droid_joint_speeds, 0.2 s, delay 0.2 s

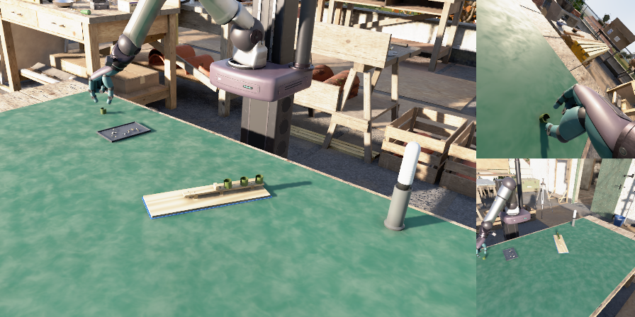R joints 19 50 -38 111 -53 -15 83, 375 -395 50, 0 1 -100, 43 -90 -1, 21, tips 15 22 124, 15 71 125, 7 44 74, -10 41 66, -22 39 60. Torso joints 656. Base. Camera 1290 920 604, -71 -54 -44, -62 78 5

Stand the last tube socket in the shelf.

[-0.05, 0.03, -0.04, 0.01, 0.09, 0.00, -0.01, 0.79, 0.000, 0.000, 0.000, 0.000, 0.000, 0.000, 0.000, 0.000, 0.000, 0.000, 0.000, 0.000, 0.000, 0.000, 0.000, 0.000, 0.000, 0.000, 0.00]
